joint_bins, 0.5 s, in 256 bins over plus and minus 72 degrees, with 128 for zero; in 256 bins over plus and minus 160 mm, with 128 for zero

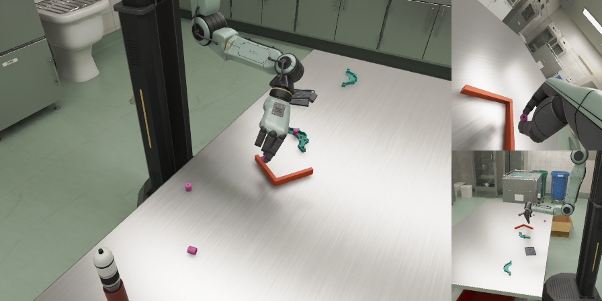R joints 20 0 91 -47 -76 55, 439 -295 828, -23 -22 -95, 27 -95 16, 4, tips 20 40 148, 22 72 149, 8 54 75, -14 52 67. Torso joints 755. Base. Camera 694 -1130 1542, -33 71 -63, 91 41 -1

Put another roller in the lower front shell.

113 122 134 125 121 173 0 128 128 128 128 128 128 128 128 128 128 128 128 128 128 128 128
